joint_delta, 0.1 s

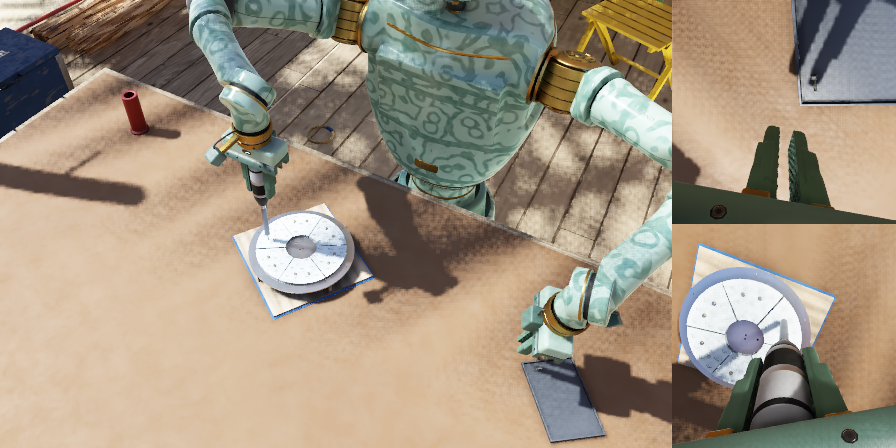R joints 128 37 -108 97 140 -103 87, 547 -186 189, 0 1 -100, 1 -100 -1, 33. L joints 122 61 -123 90 -89 82 106, 531 357 62, -6 -26 -96, 94 31 -14, 10. Torso joints 199. Base. Camera 1157 340 976, -57 -34 -75, -51 86 0

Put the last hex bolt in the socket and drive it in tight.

R501500500500502499500490 L507486487485473519587500
